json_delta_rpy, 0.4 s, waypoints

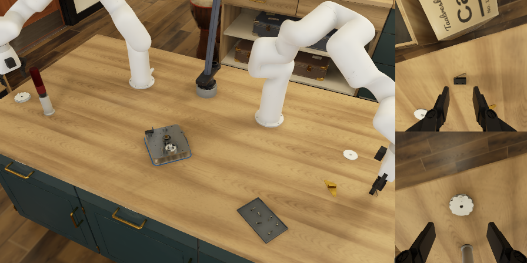R 417 -773 870, -1 0 -100, -97 26 1, 85. L 300 786 836, -1 -4 -100, 96 -28 0, 42. Camera 1240 533 1739, -67 -31 -68, -43 90 0

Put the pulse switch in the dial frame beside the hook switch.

{"right": {"position": {"x": -0.1, "y": -0.1, "z": -0.1}, "rotation": {"roll": -0.1, "pitch": 0.0, "yaw": 0.0}}, "left": {"position": {"x": -2.4, "y": 1.0, "z": -47.4}, "rotation": {"roll": 1.5, "pitch": -0.5, "yaw": 0.3}}}
